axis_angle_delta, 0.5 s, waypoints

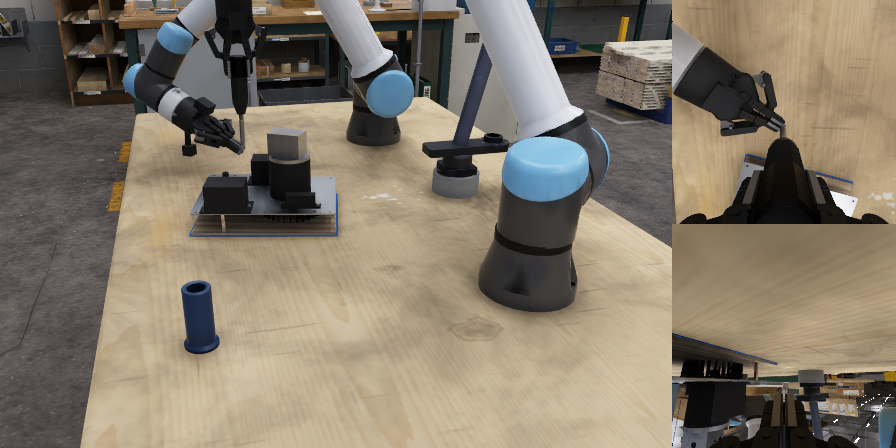R 459 -207 76, -72 53 -46, -59 -80 1, 2. L 440 -191 257, -1 -2 -100, -100 -4 1, 34. Camera 562 1199 510, -22 -88 -41, -97 24 0

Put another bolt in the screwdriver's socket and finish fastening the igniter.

right position: 0.0 0.0 0.0; rotation: -0.87 -0.14 -0.48 0.6; gripper: 0.0
left position: -0.1 0.1 0.1; rotation: 0.06 -0.06 1.00 2.8; gripper: 2.4
